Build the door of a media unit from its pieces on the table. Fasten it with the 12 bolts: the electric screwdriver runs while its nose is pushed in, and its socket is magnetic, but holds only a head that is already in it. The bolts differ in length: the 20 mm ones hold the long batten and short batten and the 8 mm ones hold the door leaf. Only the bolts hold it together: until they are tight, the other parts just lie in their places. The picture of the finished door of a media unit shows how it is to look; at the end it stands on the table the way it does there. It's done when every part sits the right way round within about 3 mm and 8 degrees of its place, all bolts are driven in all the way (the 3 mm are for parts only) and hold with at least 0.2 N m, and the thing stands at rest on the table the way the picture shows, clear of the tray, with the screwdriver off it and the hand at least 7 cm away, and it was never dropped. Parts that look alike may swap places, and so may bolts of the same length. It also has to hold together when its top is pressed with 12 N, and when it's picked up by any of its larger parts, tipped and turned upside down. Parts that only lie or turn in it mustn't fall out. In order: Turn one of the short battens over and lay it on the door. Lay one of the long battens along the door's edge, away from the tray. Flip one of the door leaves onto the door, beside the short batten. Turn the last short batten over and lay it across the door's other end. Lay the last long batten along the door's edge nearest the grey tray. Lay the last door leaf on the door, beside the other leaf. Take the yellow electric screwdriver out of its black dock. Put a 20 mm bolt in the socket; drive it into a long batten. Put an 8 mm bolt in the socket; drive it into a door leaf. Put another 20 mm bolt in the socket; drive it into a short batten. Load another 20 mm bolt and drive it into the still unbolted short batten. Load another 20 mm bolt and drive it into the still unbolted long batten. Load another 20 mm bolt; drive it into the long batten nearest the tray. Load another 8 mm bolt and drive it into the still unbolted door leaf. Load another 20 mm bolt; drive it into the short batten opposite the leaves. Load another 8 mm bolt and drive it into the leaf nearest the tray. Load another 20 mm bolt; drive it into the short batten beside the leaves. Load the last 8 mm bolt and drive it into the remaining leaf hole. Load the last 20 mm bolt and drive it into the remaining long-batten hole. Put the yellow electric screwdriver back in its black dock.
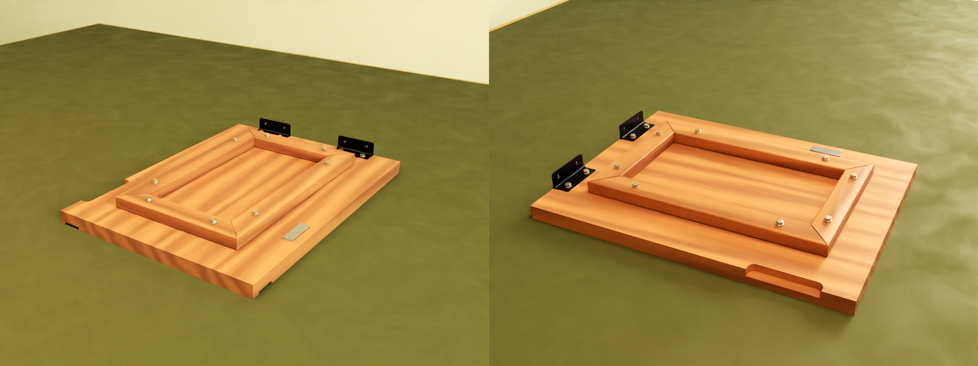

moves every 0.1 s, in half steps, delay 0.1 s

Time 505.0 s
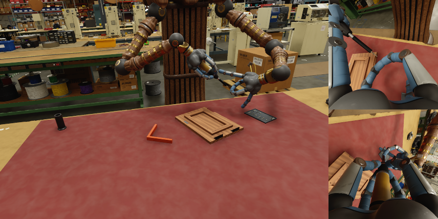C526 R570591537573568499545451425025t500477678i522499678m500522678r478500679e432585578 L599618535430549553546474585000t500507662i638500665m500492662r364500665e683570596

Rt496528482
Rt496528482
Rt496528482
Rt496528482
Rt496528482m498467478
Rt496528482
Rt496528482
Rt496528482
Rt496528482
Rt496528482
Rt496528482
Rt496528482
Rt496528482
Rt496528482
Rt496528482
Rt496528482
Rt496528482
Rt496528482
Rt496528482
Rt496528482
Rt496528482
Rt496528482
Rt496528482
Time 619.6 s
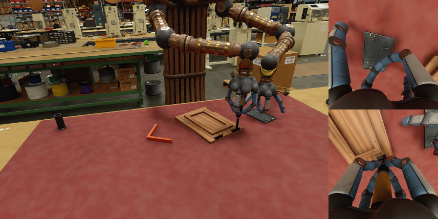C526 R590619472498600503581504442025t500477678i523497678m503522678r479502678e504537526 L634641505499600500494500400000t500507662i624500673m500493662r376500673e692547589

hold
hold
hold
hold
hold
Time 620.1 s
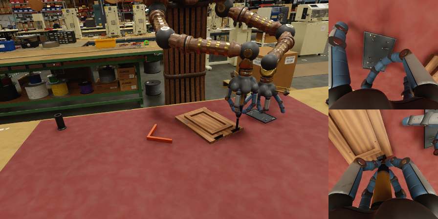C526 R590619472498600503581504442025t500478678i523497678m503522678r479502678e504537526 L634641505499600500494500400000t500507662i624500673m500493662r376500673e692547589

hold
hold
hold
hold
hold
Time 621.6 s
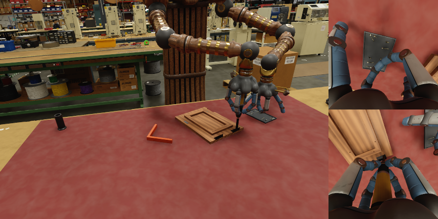C526 R590619472498600503581504442025t500478678i523497678m503522678r479502678e504537526 L634641505499600500494500400000t500507662i624500673m500493662r376500673e692547589

hold
hold
hold
hold
hold
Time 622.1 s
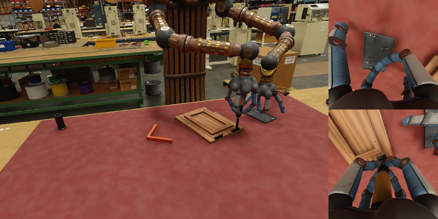C526 R590619472498600503581504442025t500478678i523497678m503522678r479502678e504537526 L634641505499600500494500400000t500507662i624500673m500493662r376500673e692547589

hold
hold
hold
hold
hold
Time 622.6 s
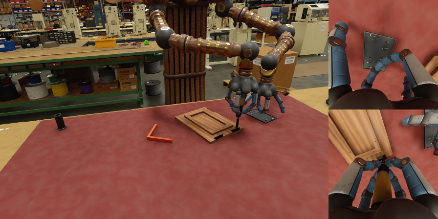C526 R590619472498600503581504442025t500478678i523497678m503522678r479502678e504537526 L634641505499600500494500400000t500507662i624500673m500493662r376500673e692547589

hold
hold
hold
hold
hold
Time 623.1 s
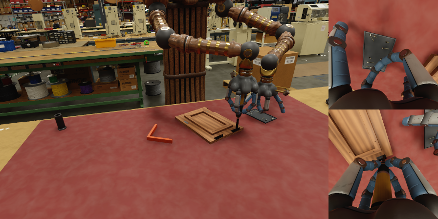C526 R590619472498600503581504442025t500477678i523497678m503522678r479502678e504537526 L634641505499600500494500400000t500507662i624500673m500493662r376500673e692547589

hold
hold
hold
hold
hold
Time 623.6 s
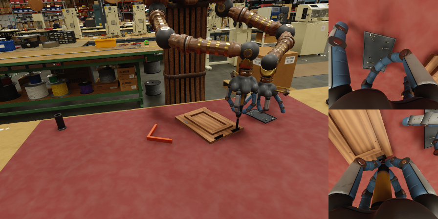C526 R590619472498600503581504442025t500478678i523497678m503522678r479502678e504537526 L634641505499600500494500400000t500507662i624500673m500493662r376500673e692547589

Lm499502498
hold
hold
hold
hold
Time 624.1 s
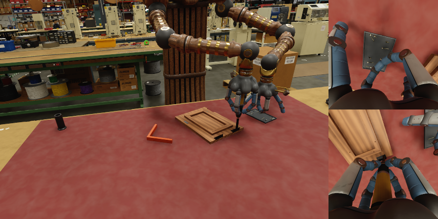C526 R590619472498600503581504442025t500478678i523497678m503522678r479502678e504537526 L634641505499600500494500400000t500507662i624500673m500493662r376500673e692547589

hold
hold
hold
hold
hold
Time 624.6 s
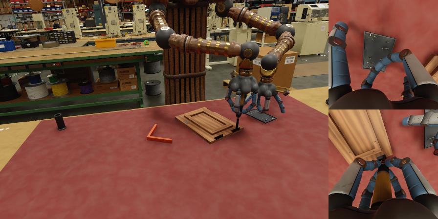C526 R590619472498600503581504442025t500477678i523497678m503522678r479502678e504537526 L634641505499600500494500400000t500507662i624500673m500493662r376500673e692547589

hold
hold
hold
hold
hold
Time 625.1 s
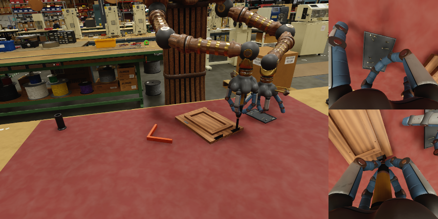C526 R590619472498600503581504442025t500477678i523497678m503522678r479502678e504537526 L634641505499600500494500400000t500507662i624500673m500493662r376500673e692547589

hold
hold
hold
hold
hold
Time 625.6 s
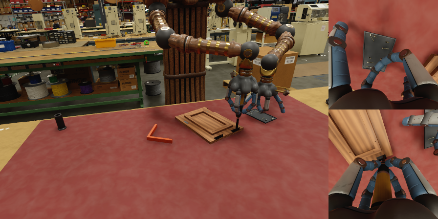C526 R590619472498600503581504442025t500478678i523497678m503522678r479502678e504537526 L634641505499600500494500400000t500507662i624500673m500493662r376500673e692547589

hold
hold
hold
hold
hold
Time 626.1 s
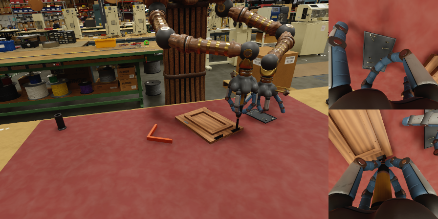C526 R590619472498600503581504442025t500478678i523497678m503522678r479502678e504537526 L634641505499600500494500400000t500507662i624500673m500493662r376500673e692547589

hold
hold
hold
hold
hold
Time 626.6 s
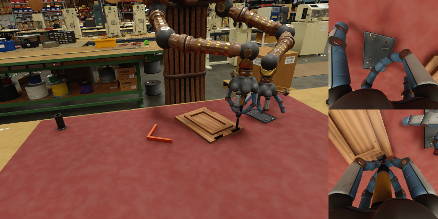C526 R590619472498600503581504442025t500477678i523497678m503522678r479502678e504537526 L634641505499600500494500400000t500507662i624500673m500493662r376500673e692547589

hold
hold
hold
hold
hold
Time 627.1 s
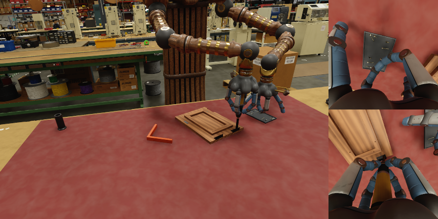C526 R590619472498600503581504442025t500478678i523497678m503522678r479502678e504537526 L634641505499600500494500400000t500507662i624500673m500493662r376500673e692547589

hold
hold
hold
hold
hold
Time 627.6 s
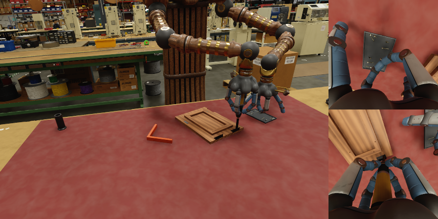C526 R590619472498600503581504442025t500478678i523497678m503522678r479502678e504537526 L634641505499600500494500400000t500507662i624500673m500493662r376500673e692547589

hold
hold
hold
hold
hold
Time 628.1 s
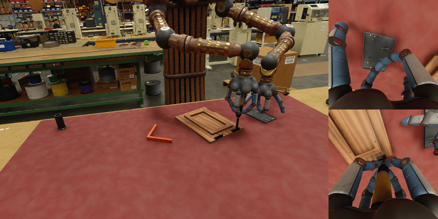C526 R590619472498600503581504442025t500478678i523497678m503522678r479502678e504537526 L634641505499600500494500400000t500507662i624500673m500493662r376500673e692547589

Lm500502499
hold
hold
hold
hold
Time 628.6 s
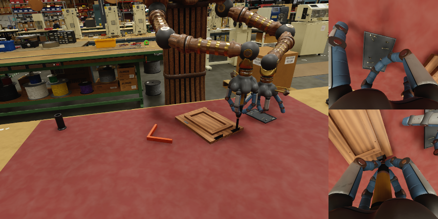C526 R590619472498600503581504442025t500477678i523497678m503522678r479502678e504537526 L634641505499600500494500400000t500507662i624500673m500493662r376500673e692547589

hold
hold
hold
hold
hold
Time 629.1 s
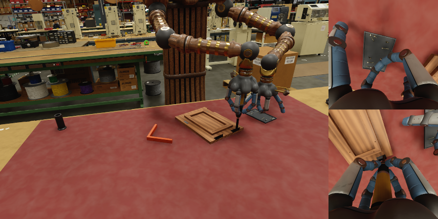C526 R590619472498600503581504442025t500478678i523497678m503522678r479502678e504537526 L634641505499600500494500400000t500507662i624500673m500493662r376500673e692547589

hold
hold
hold
hold
hold
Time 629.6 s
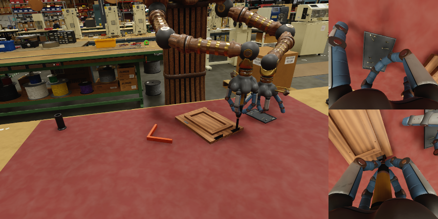C526 R590619472498600503581504442025t500478678i523497678m503522678r479502678e504537526 L634641505499600500494500400000t500507662i624500673m500493662r376500673e692547589

hold
hold
hold
hold
hold
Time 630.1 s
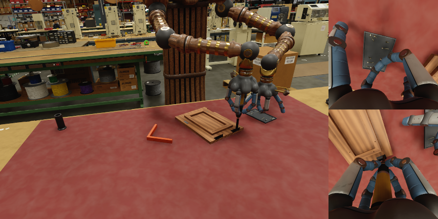C526 R590619472498600503581504442025t500477678i523497678m503522678r479502678e504537526 L634641505499600500494500400000t500507662i624500673m500493662r376500673e692547589

hold
hold
hold
hold
hold
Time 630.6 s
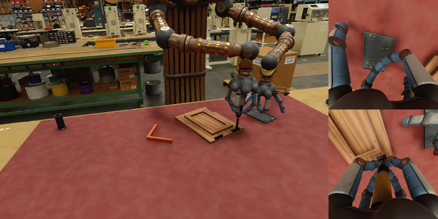C526 R590619472498600503581504442025t500477678i523497678m503522678r479502678e504537526 L634641505499600500494500400000t500507662i624500673m500493662r376500673e692547589

hold
hold
hold
hold
hold
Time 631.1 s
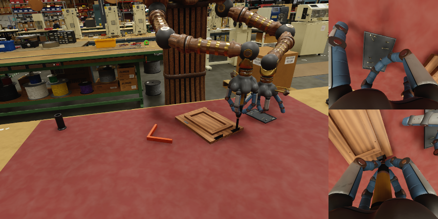C526 R590619472498600503581504442025t500478678i523497678m503522678r479502678e504537526 L634641505499600500494500400000t500507662i624500673m500493662r376500673e692547589

hold
hold
hold
hold
hold
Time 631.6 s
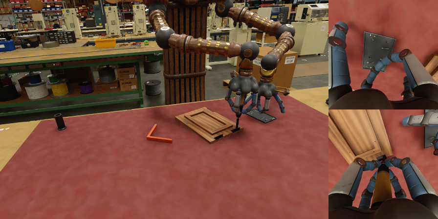C526 R590619472498600503581504442025t500477678i523497678m503522678r479502678e504537526 L634641505499600500494500400000t500507662i624500673m500493662r376500673e692547589

hold
hold
hold
hold
hold
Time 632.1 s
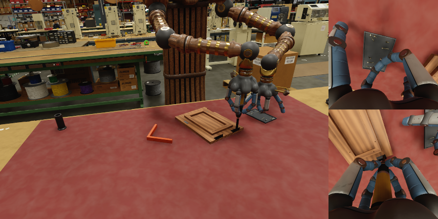C526 R590619472498600503581504442025t500477678i523497678m503522678r479502678e504537526 L634641505499600500494500400000t500507662i624500673m500493662r376500673e692547589

hold
hold
hold
hold
hold
